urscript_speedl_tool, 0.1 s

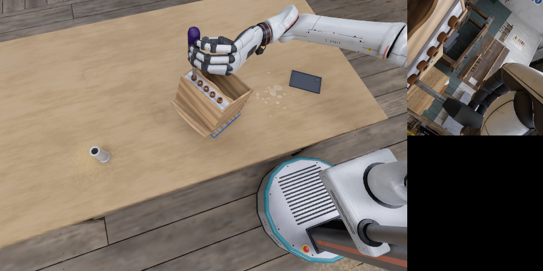R -11 501 462, -98 3 20, -20 6 -98, 30, tips 22 36 176, 30 88 178, 6 87 177, -17 86 173, -39 85 155. Base. Camera 838, 2 94 35, 100 -3 0

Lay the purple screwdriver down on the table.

speedl(in_tool([-0.111, -0.004, -0.023, 0.00, 0.00, 0.00]), a=5)
rq_move(227)
set_thumb([0.000, 0.000, 0.000])
set_index([0.000, 0.000, 0.000])
set_middle([0.000, 0.000, 0.000])
set_ring([0.000, 0.000, 0.000])
set_little([0.000, 0.000, 0.000])
set_base([0.000, 0.000, 0.00])
